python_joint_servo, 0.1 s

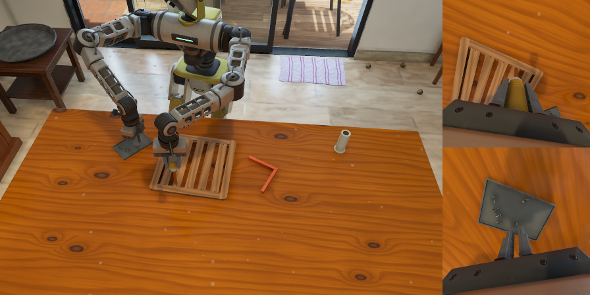R joints 103 21 -127 92 -78 57 150, 456 -103 40, 0 0 -100, -100 -7 -1, 10. L joints 92 15 -90 49 -89 91 -127, 597 140 156, 2 0 -100, 34 -94 0, 31. Torso joints 356. Base. Camera 1267 555 1171, -61 -21 -77, -32 95 0
right.servo_j([1.793, 0.369, -2.225, 1.614, -1.357, 0.998, 2.610])
right.gripper.move(0.010)
left.servo_j([1.598, 0.270, -1.570, 0.852, -1.560, 1.587, -2.212])
left.gripper.move(0.031)
torso.move(0.356)
base.move(0.000, 0.000, 0.000)

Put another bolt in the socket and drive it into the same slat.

right.servo_j([1.793, 0.369, -2.225, 1.615, -1.357, 0.997, 2.611])
left.servo_j([1.591, 0.277, -1.572, 0.867, -1.562, 1.579, -2.204])
left.gripper.move(0.021)
